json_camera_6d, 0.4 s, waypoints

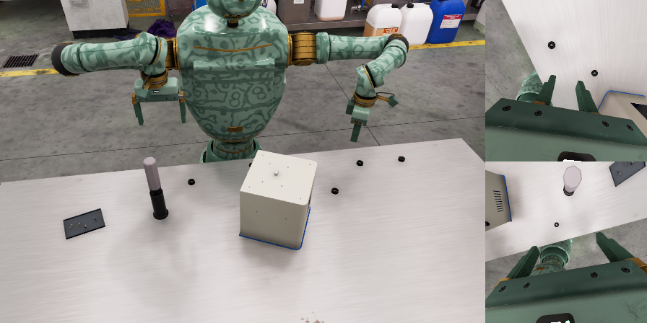R -230 -121 1074, 0 75 66, -100 5 -6, 110. L 368 -91 1223, -1 75 66, -35 62 -70, 40. Base. Camera 1667, 0 -75 -66
{"right": {"position": [-0.230, -0.121, 1.074], "rotation": [0.080, 0.662, -0.745, -0.997, 0.053, -0.059], "gripper": 0.110}, "left": {"position": [0.368, -0.091, 1.223], "rotation": [0.937, 0.236, -0.257, -0.349, 0.620, -0.703], "gripper": 0.040}, "base": [0.000, 0.000, 0.000]}

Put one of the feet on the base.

{"right": {"position": [-0.230, -0.121, 1.074], "rotation": [0.080, 0.662, -0.746, -0.997, 0.053, -0.060], "gripper": 0.110}, "left": {"position": [0.425, -0.028, 1.334], "rotation": [0.989, -0.095, 0.109, 0.145, 0.658, -0.739], "gripper": 0.040}, "base": [0.000, 0.000, 0.000]}
